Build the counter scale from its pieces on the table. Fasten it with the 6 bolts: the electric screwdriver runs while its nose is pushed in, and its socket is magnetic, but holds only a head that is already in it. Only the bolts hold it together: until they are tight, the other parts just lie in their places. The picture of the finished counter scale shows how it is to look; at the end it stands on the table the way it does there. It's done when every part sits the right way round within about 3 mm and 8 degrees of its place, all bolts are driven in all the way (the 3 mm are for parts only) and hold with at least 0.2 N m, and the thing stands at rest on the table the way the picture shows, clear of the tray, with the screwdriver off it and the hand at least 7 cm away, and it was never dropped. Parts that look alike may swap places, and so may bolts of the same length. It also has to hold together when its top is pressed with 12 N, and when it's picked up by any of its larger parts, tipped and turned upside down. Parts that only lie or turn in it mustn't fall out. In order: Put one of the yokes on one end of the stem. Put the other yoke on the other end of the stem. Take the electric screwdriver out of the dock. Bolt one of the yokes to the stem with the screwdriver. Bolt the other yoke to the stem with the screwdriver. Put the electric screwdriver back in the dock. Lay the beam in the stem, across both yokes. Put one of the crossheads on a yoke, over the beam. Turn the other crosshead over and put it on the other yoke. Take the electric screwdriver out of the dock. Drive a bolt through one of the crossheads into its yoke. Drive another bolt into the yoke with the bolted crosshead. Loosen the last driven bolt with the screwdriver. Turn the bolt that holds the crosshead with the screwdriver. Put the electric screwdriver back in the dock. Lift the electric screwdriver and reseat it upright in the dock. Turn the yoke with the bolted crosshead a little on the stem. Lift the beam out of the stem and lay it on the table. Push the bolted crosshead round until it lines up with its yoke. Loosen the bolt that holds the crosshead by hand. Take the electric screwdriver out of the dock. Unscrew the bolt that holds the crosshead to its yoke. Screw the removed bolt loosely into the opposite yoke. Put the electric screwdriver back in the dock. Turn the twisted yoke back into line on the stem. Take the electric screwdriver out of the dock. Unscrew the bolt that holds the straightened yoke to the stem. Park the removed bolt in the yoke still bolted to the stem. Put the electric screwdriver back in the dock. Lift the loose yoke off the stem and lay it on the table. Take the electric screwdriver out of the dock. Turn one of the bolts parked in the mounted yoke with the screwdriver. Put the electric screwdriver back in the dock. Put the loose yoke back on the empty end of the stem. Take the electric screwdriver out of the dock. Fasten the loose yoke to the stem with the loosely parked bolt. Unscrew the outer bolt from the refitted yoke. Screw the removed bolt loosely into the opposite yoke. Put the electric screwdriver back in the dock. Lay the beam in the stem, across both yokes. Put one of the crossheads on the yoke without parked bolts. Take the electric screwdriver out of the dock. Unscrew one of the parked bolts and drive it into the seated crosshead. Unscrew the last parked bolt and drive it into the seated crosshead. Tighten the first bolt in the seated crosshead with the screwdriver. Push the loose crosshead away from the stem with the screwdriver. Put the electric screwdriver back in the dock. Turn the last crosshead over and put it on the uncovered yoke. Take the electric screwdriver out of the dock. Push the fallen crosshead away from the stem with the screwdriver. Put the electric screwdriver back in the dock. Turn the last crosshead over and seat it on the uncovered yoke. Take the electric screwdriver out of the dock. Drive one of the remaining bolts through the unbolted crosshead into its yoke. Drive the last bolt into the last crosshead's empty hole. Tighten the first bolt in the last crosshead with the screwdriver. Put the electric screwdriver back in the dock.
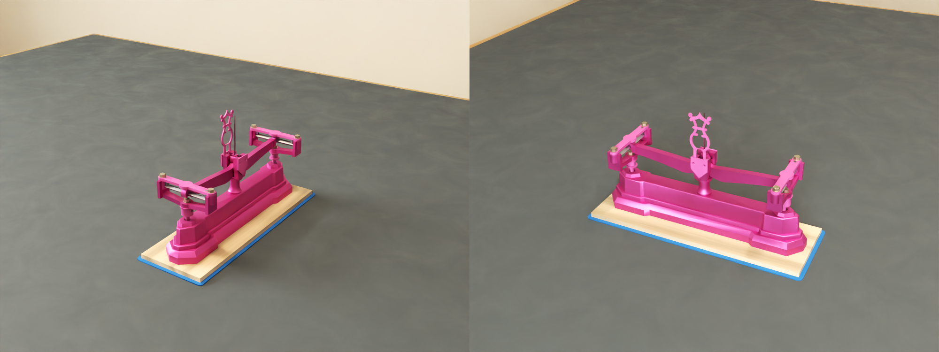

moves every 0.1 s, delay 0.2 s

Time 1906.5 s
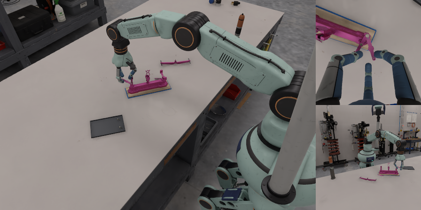C546 R456692475500600500401500485032t500476647i521512646m480512646e526605429

hold
hold
hold
hold
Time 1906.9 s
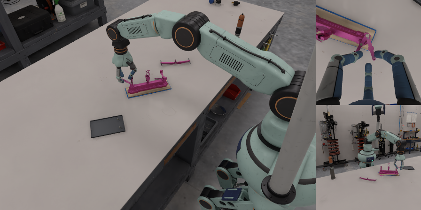C546 R456692475500600500401500485032t500476647i521512647m480512646e526605429

hold
hold
hold
hold
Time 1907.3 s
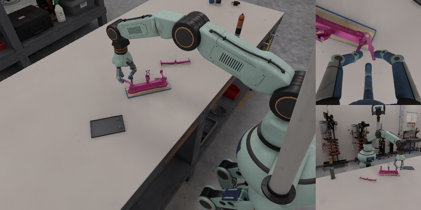C546 R456692475500600500401500485032t500476647i521512647m480512646e526605429

Ri494495497
hold
hold
hold
